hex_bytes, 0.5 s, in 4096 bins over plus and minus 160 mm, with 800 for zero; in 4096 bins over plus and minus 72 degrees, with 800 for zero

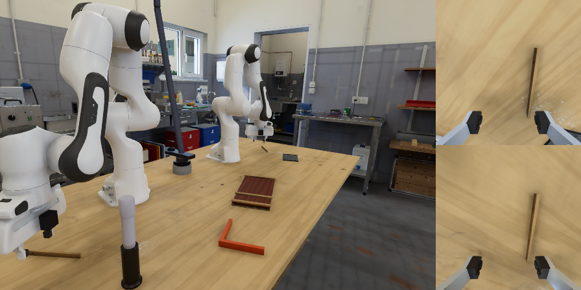R -437 390 551, 0 100 0, 6 0 100, 68. L 307 391 1803, 0 100 0, 100 0 9, 68. Camera 464, 1 23 97, 100 -2 0

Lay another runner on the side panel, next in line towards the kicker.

80480280080080080126581290E8E18008008019D4
